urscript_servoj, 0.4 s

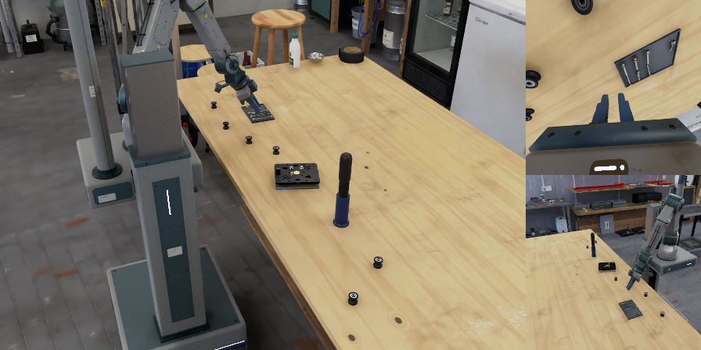R joints 40 33 -25 129 4 -7 -129, 250 -451 84, 4 -51 -86, 92 -33 23, 17. Torso joints 495. Base. Camera -1564 210 1006, 79 -30 -54, -36 -93 -1
servoj([0.6989, 0.5836, -0.4347, 2.2522, 0.0666, -0.1306, -2.2469])
rq_move(216)
set_torso([0.495])
set_base([0.000, 0.000, 0.0000])

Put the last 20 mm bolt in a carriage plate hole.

servoj([0.1850, 0.8771, -0.7713, 2.1399, 0.2773, -0.1860, -2.2081])
set_base([0.000, 0.000, 0.0001])
